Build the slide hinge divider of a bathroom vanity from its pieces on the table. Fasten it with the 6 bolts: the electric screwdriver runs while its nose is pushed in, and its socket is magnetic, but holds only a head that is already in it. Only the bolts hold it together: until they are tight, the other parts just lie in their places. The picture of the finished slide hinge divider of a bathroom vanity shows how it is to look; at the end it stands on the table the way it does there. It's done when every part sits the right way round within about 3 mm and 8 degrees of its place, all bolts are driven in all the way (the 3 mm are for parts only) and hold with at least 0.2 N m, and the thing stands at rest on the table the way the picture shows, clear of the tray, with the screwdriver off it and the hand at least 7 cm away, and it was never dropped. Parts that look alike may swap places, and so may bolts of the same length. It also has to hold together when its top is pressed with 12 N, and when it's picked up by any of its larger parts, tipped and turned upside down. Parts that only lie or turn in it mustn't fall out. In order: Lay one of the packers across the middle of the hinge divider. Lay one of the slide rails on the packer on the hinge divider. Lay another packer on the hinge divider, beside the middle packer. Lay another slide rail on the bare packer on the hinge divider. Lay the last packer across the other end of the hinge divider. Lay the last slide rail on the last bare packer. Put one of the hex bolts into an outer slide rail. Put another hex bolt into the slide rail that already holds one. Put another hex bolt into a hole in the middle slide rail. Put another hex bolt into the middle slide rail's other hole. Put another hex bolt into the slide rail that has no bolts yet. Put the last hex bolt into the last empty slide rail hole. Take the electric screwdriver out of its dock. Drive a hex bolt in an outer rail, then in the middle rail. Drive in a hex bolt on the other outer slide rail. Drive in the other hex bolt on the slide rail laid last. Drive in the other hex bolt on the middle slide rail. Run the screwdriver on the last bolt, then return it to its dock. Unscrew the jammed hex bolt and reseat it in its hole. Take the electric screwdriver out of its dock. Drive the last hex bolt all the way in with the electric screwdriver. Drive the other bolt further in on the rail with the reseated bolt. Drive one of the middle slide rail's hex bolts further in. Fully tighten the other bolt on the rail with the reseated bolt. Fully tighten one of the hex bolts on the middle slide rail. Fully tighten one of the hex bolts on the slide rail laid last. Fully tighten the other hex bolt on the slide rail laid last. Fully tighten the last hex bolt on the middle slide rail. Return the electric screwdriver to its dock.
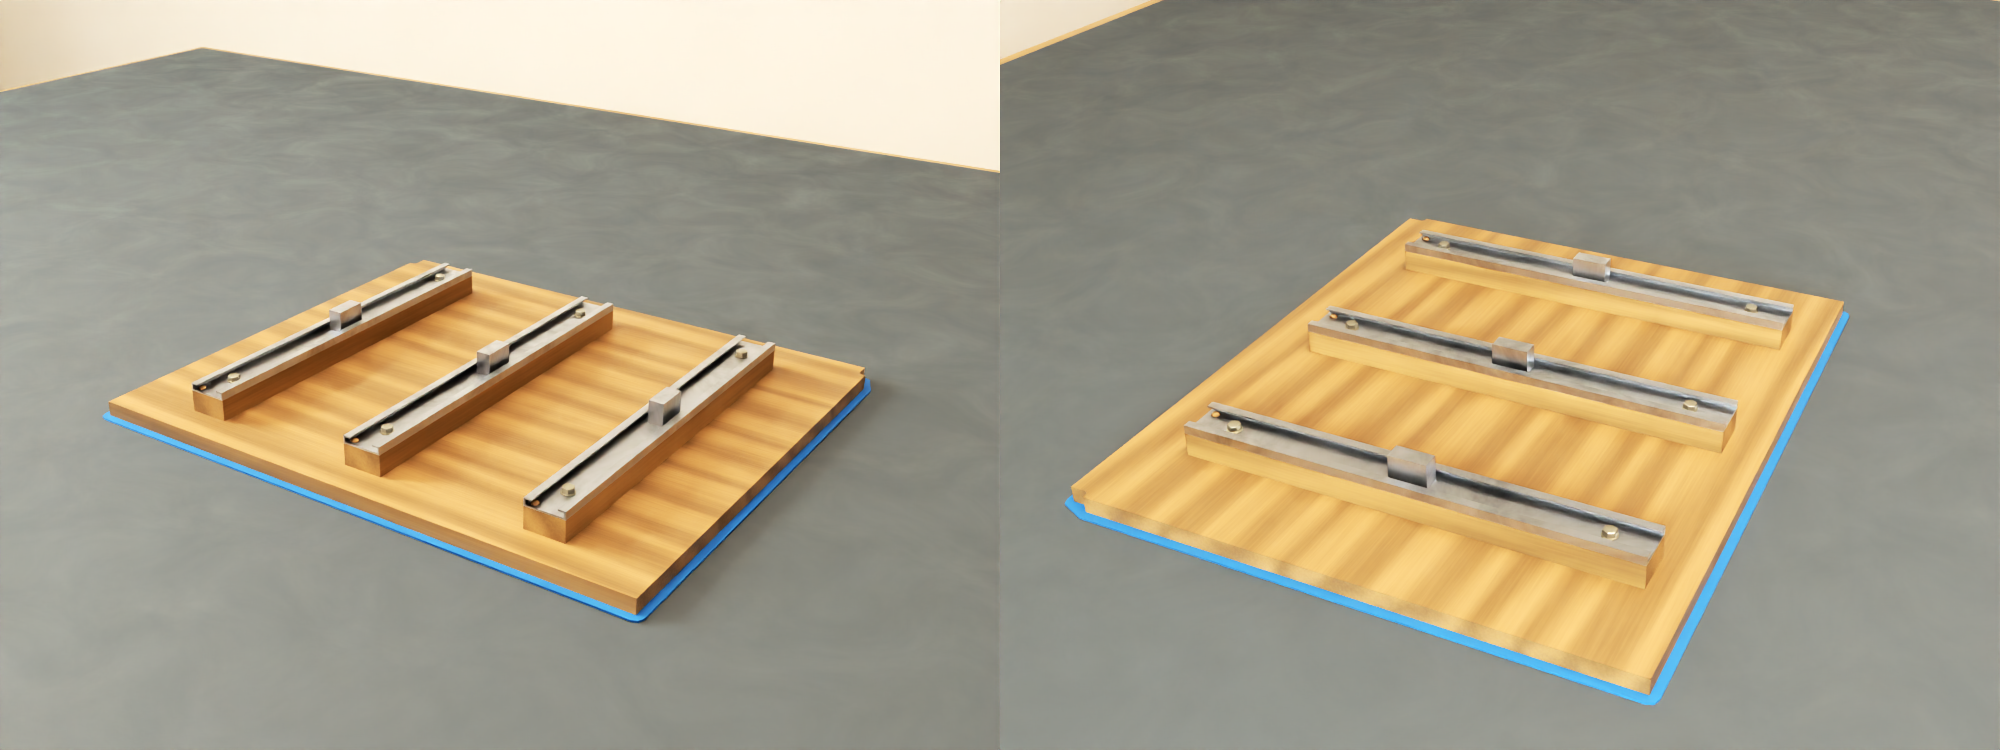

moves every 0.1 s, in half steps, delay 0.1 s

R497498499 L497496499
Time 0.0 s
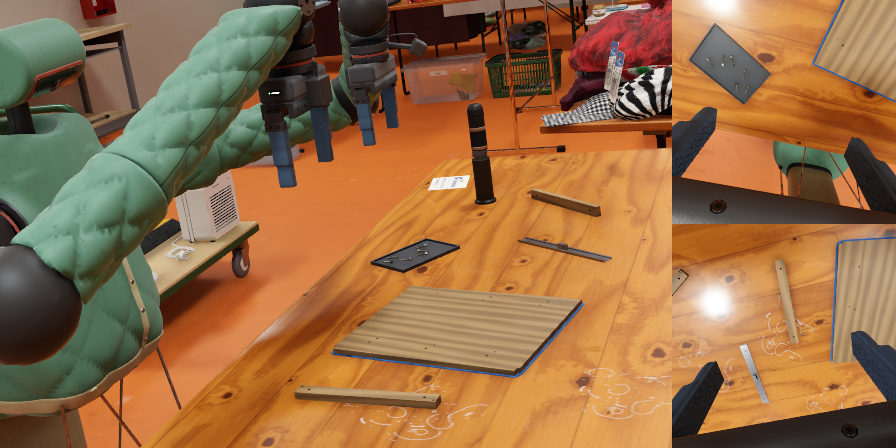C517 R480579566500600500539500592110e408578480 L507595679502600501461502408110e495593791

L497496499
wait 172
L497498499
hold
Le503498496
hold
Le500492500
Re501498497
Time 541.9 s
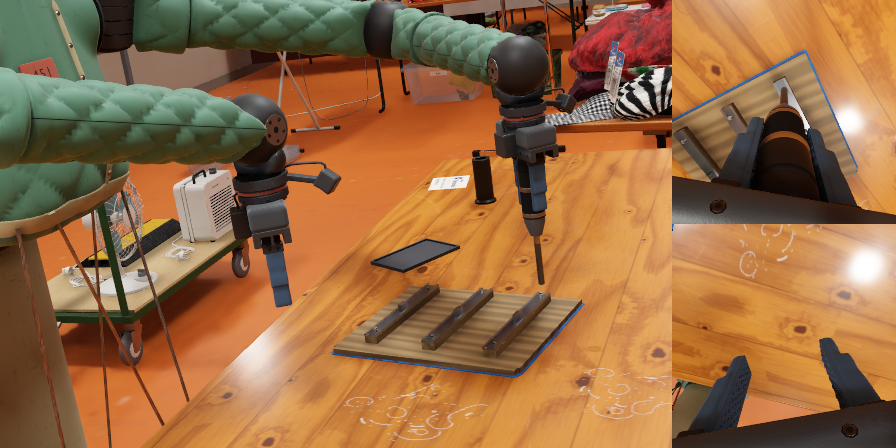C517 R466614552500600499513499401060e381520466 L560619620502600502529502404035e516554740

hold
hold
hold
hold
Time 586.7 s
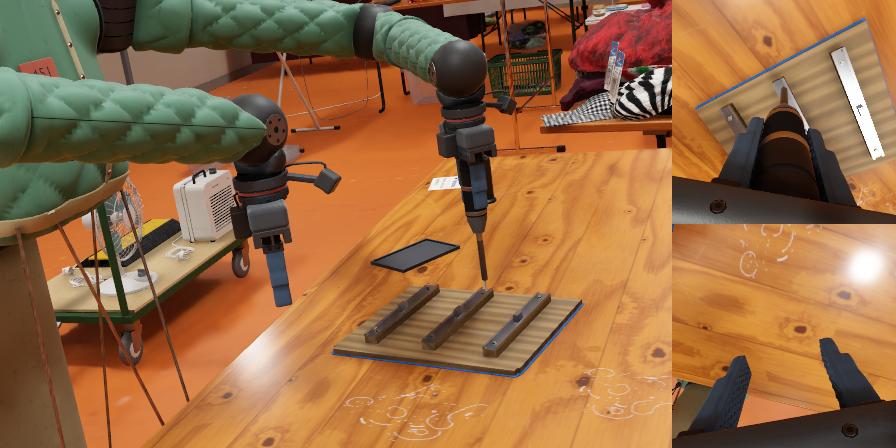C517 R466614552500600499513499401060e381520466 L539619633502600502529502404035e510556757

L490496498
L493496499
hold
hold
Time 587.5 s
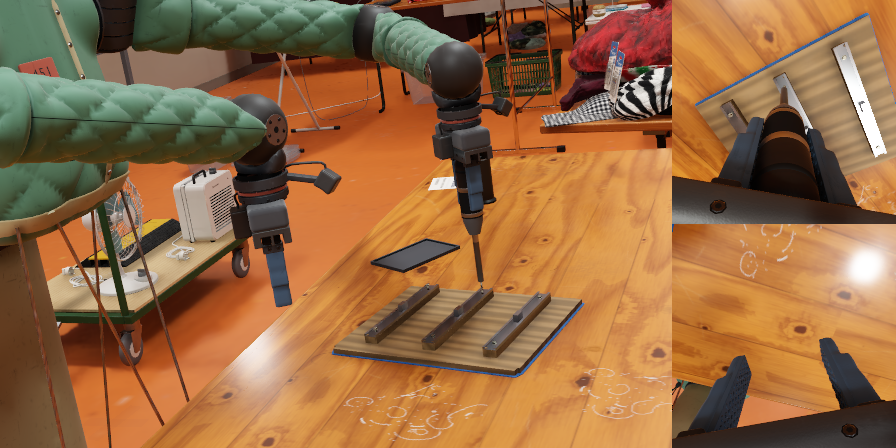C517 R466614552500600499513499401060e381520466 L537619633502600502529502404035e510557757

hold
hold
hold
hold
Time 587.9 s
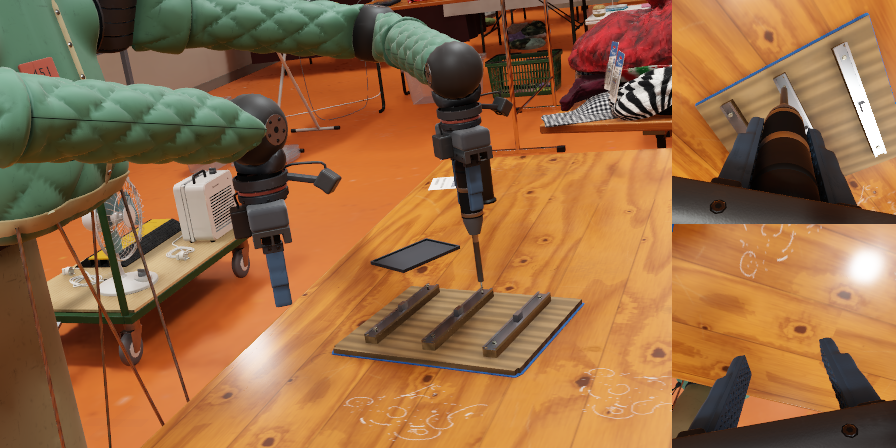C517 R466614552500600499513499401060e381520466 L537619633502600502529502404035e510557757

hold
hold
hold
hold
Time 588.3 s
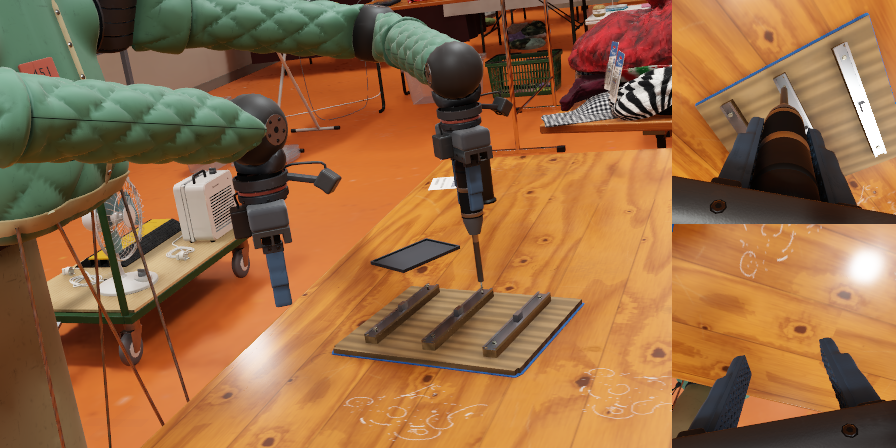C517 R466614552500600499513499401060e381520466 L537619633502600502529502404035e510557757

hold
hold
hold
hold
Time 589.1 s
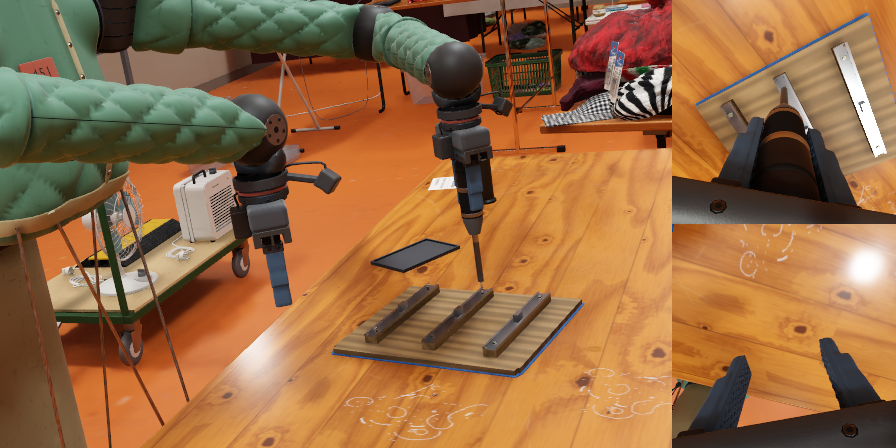C517 R466614552500600499513499401060e381520466 L537619633502600502529502404035e510557757

hold
hold
hold
hold
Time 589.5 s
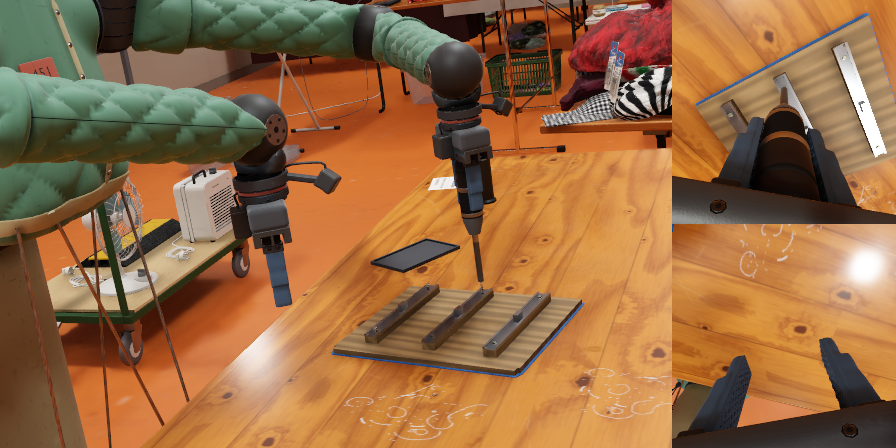C517 R466614552500600499513499401060e381520466 L537619633502600502529502404035e510557757

hold
hold
hold
hold
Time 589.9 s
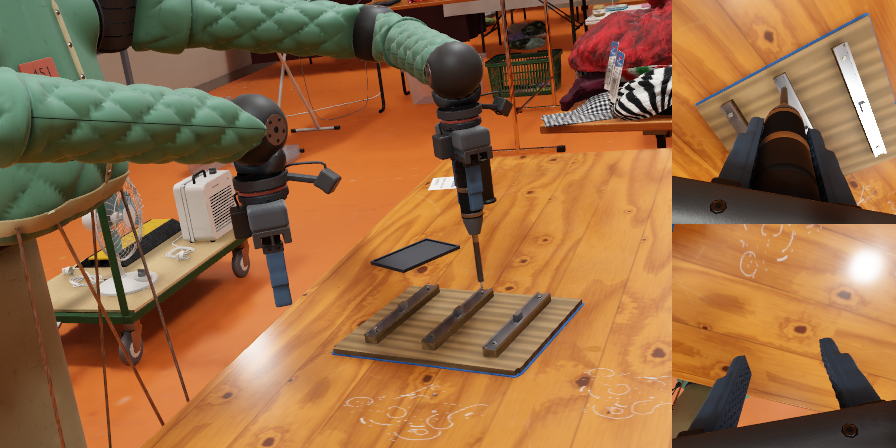C517 R466614552500600499513499401060e381520466 L537619633502600502529502404035e510557757

hold
hold
hold
hold
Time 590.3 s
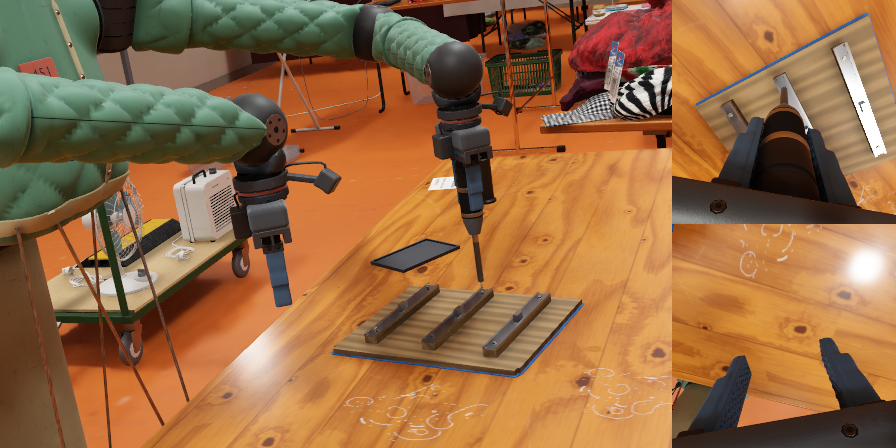C517 R466614552500600499513499401060e381520466 L537619633502600502529502404035e510557757

hold
hold
hold
hold
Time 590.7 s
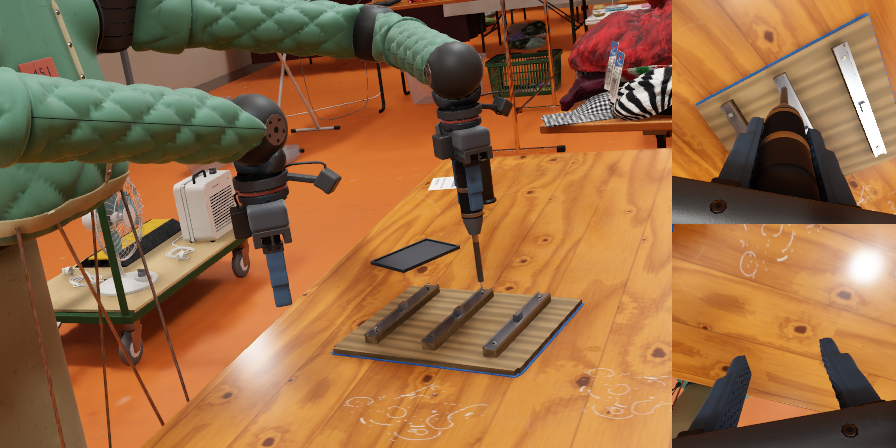C517 R466614552500600499513499401060e381520466 L537619633502600502529502404035e510557757

hold
hold
hold
hold
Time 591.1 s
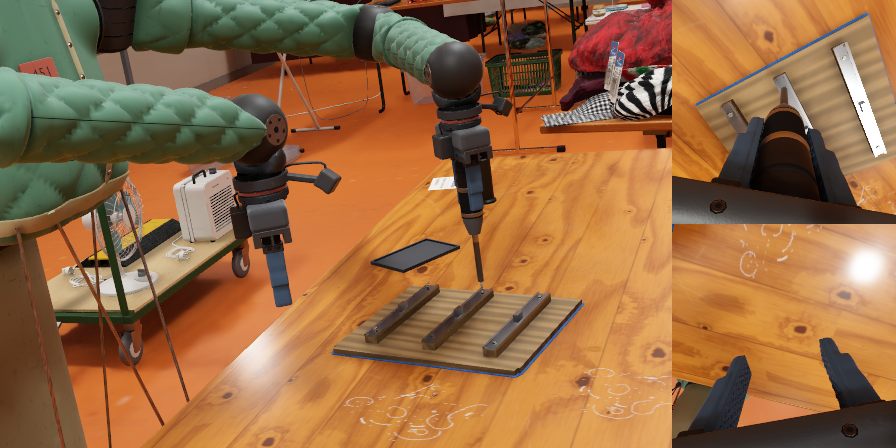C517 R466614552500600499513499401060e381520466 L537619633502600502529502404035e510557757

hold
hold
hold
hold
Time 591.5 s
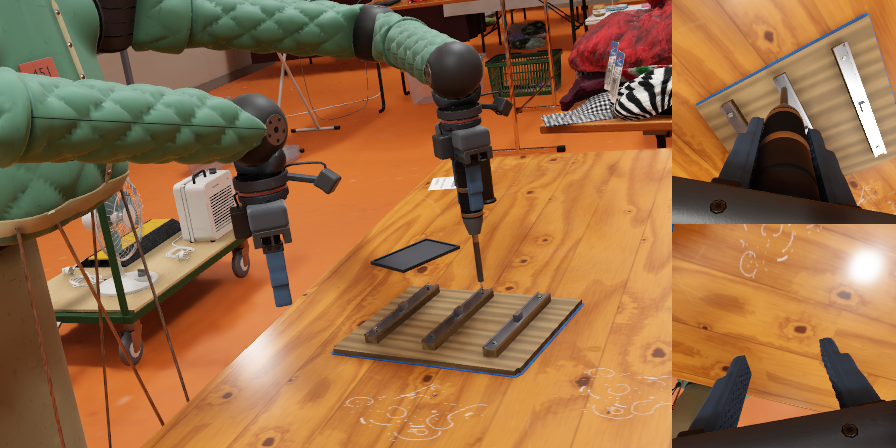C517 R466614552500600499513499401060e381520466 L537619633502600502529502404035e510557757

hold
hold
hold
hold
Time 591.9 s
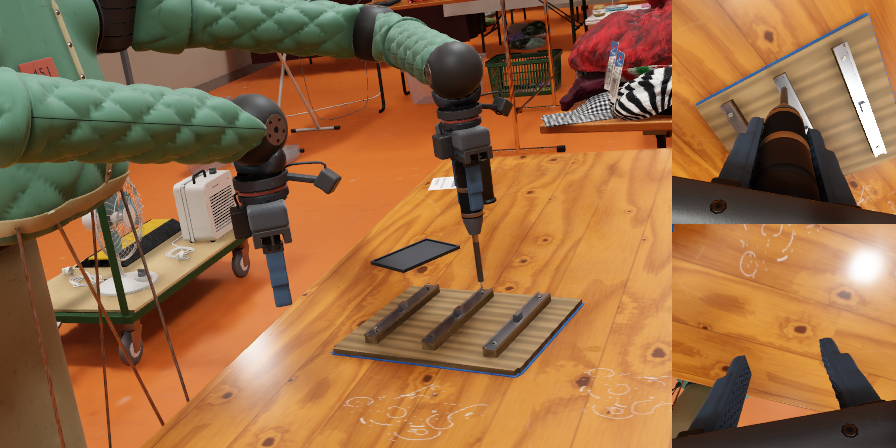C517 R466614552500600499513499401060e381520466 L537619633502600502529502404035e510557757

hold
hold
hold
hold
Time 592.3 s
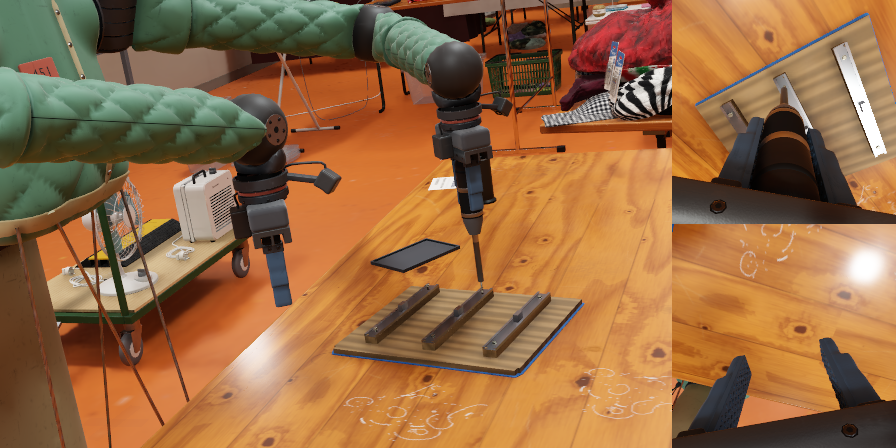C517 R466614552500600499513499401060e381520466 L537619633502600502529502404035e510557757

hold
hold
hold
hold
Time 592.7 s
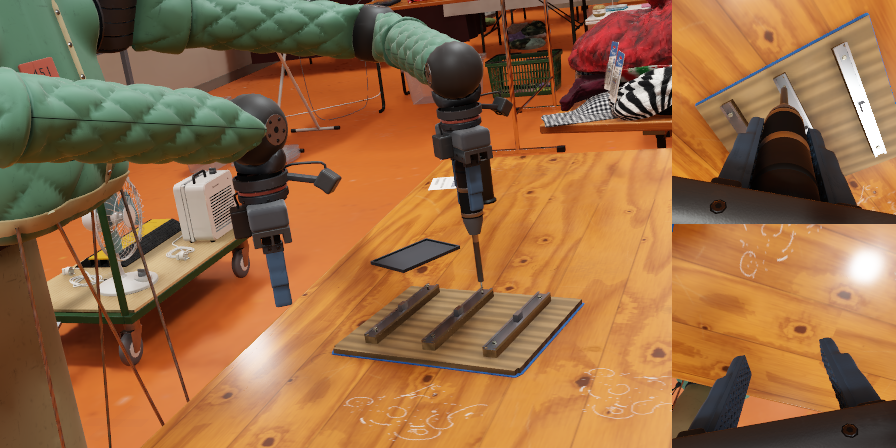C517 R466614552500600499513499401060e381520466 L537619633502600502529502404035e510557757

hold
hold
hold
hold
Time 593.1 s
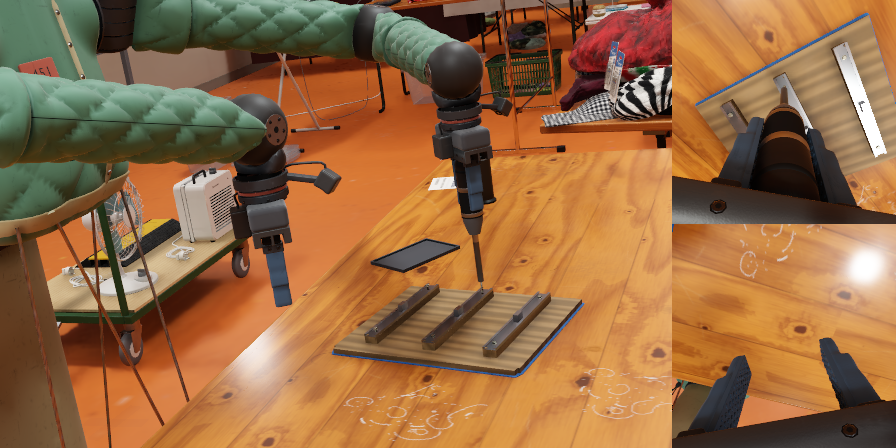C517 R466614552500600499513499401060e381520466 L537619633502600502529502404035e510557757

hold
hold
hold
hold
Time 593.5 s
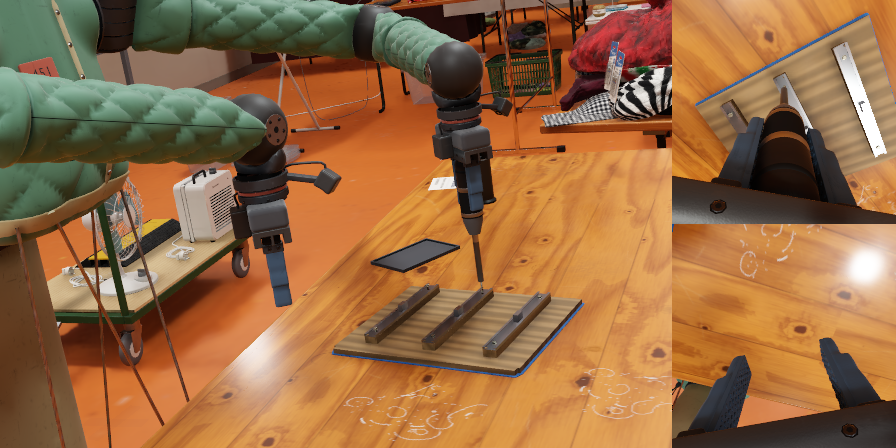C517 R466614552500600499513499401060e381520466 L537619633502600502529502404035e510557757

hold
hold
hold
hold
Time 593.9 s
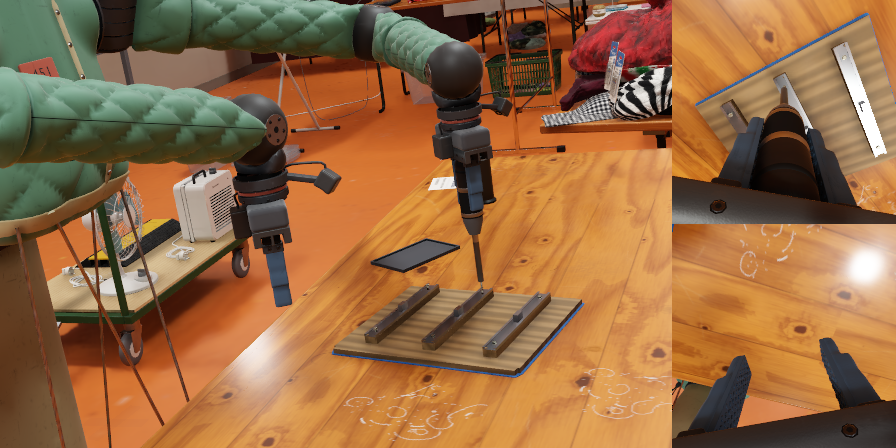C517 R466614552500600499513499401060e381520466 L537619633502600502529502404035e510557757

hold
hold
hold
hold
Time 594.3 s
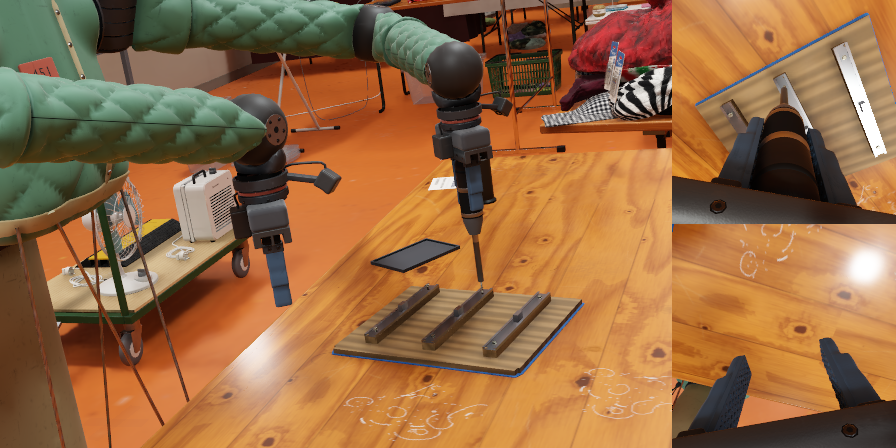C517 R466614552500600499513499401060e381520466 L537619633502600502529502404035e510557757

hold
hold
hold
hold
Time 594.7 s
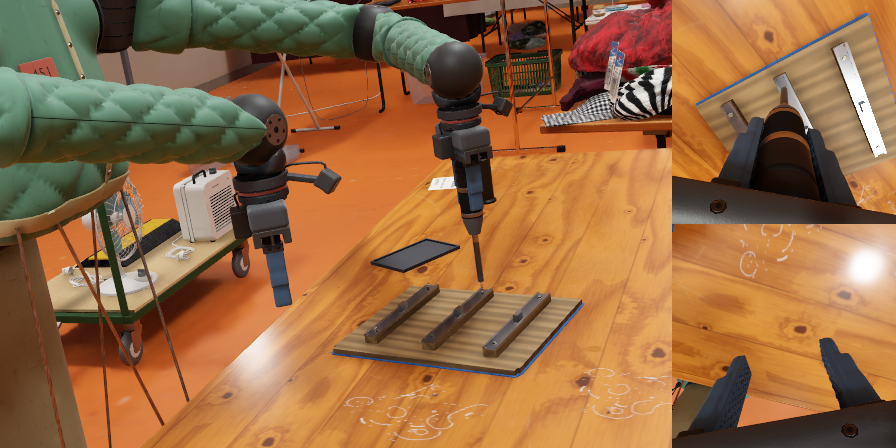C517 R466614552500600499513499401060e381520466 L537619633502600502529502404035e510557757

hold
hold
hold
hold
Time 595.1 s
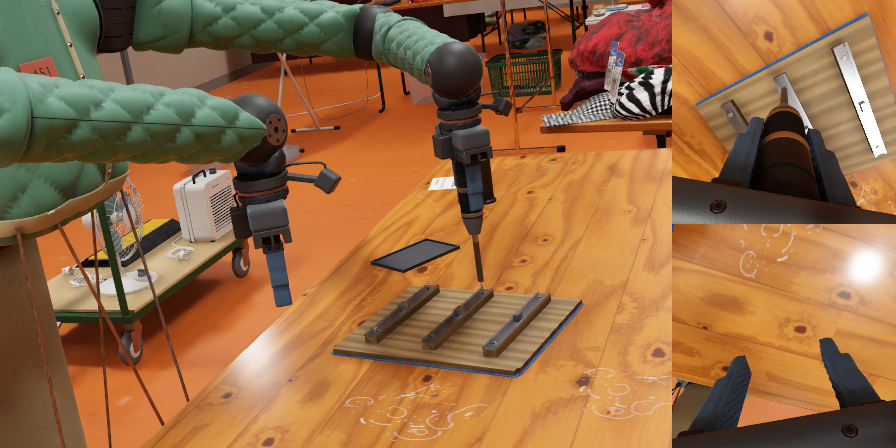C517 R466614552500600499513499401060e381520466 L537619633502600502529502404035e510557757

hold
hold
hold
hold
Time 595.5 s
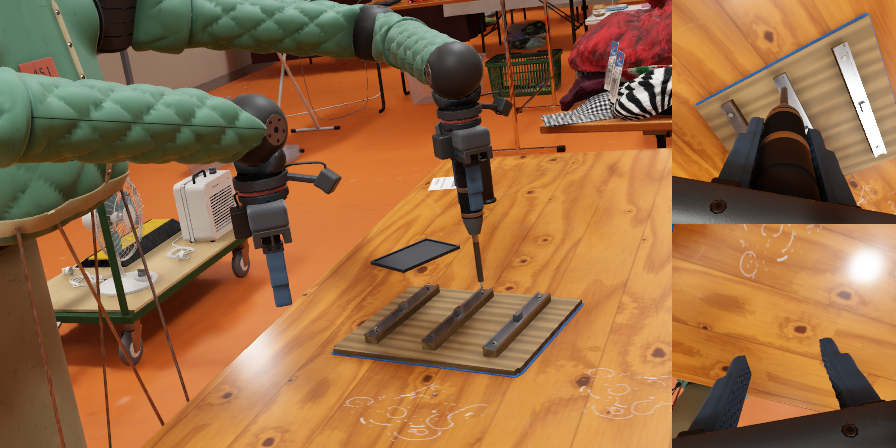C517 R466614552500600499513499401060e381520466 L537619633502600502529502404035e510557757

hold
L497496499
hold
L498498501
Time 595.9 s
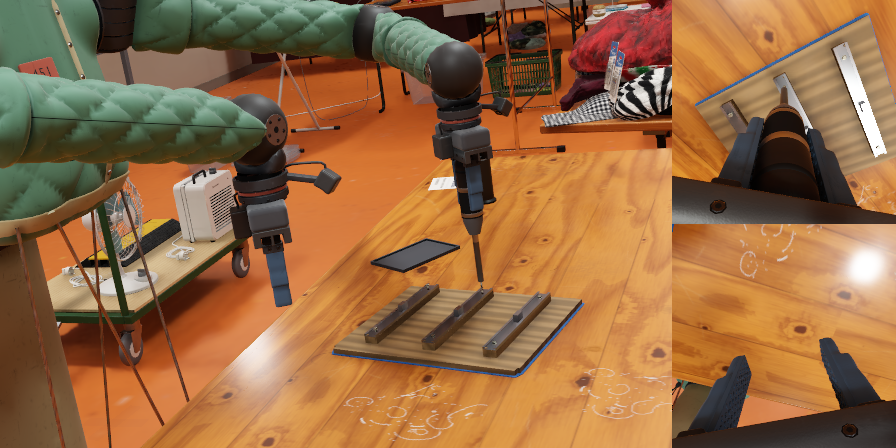C517 R466614552500600499513499401060e381520466 L537619633502600502529502404035e510557757

hold
L499498503
L498498501
L496500502
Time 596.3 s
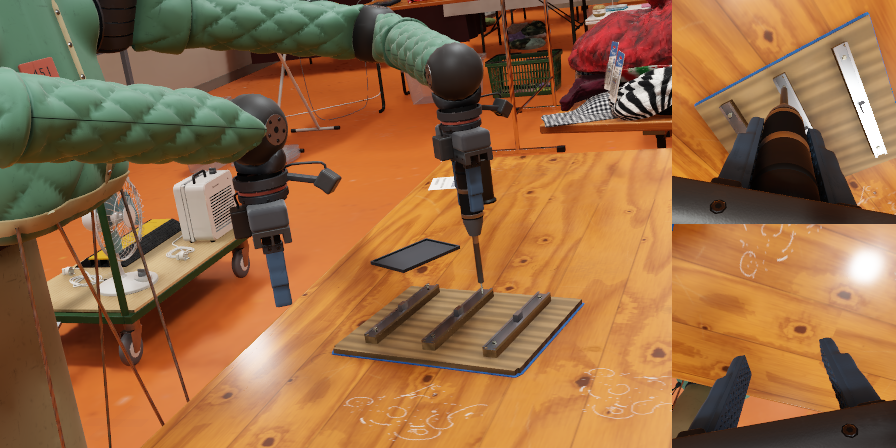C517 R466614552500600499513499401060e381520466 L537620633502600502529502404035e510557757

L496500502
L498500501
L498500501
L498500501
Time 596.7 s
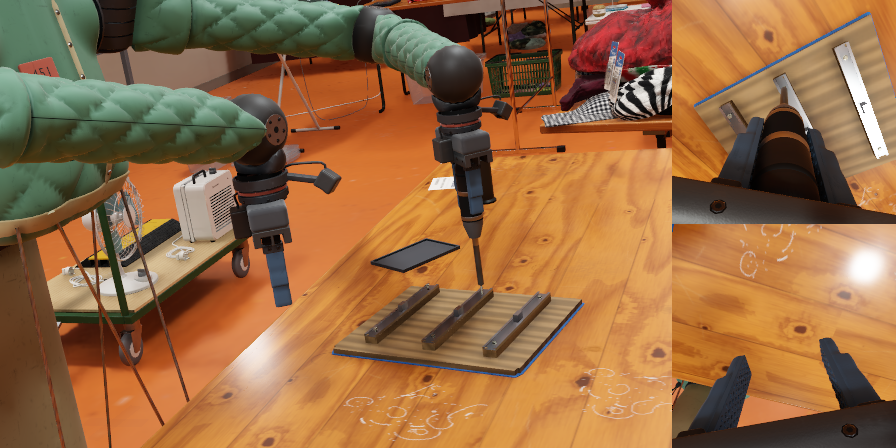C517 R466614552500600499513499401060e381520466 L537621633502600502529502404035e510557757

L498500501
L497502499
hold
L498500501
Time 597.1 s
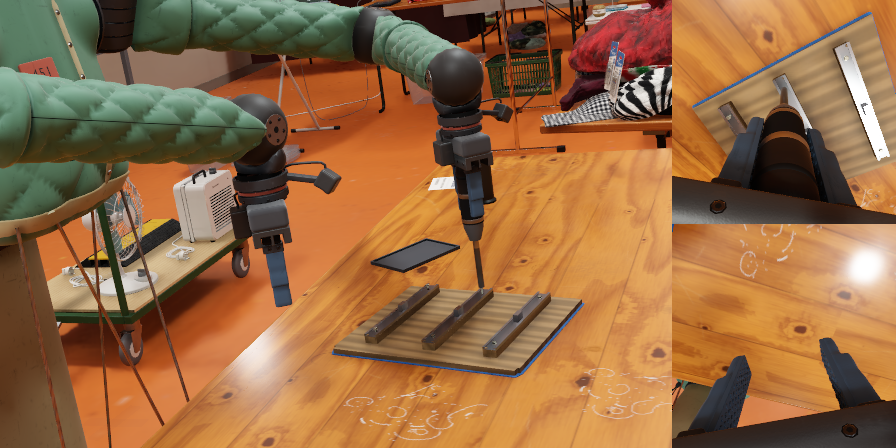C517 R466614552500600499513499401060e381520466 L537622633502600502529502404035e510558757

L498498501
hold
hold
hold
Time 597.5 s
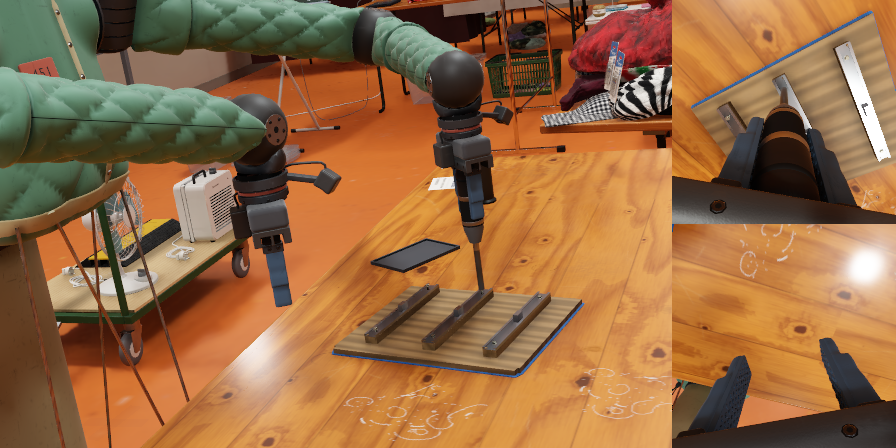C517 R466614552500600499513499401060e381520466 L537623633502600502529502404035e510558757

hold
hold
hold
hold
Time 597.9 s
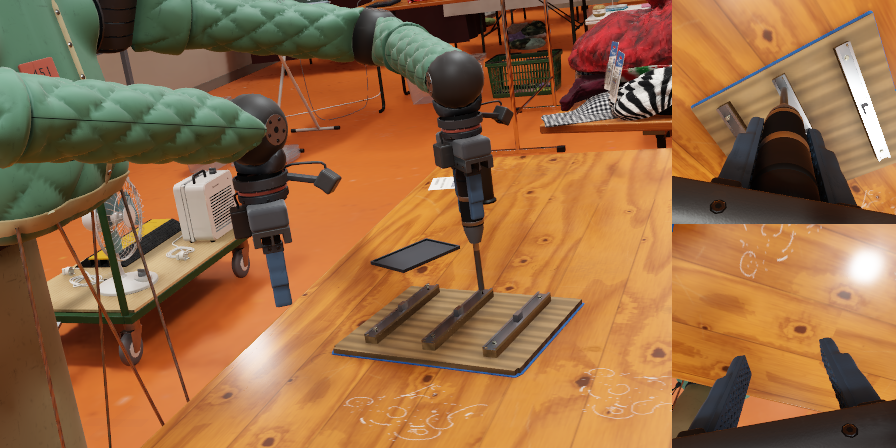C517 R466614552500600499513499401060e381520466 L537623633502600502529502404035e510558757

hold
hold
hold
hold
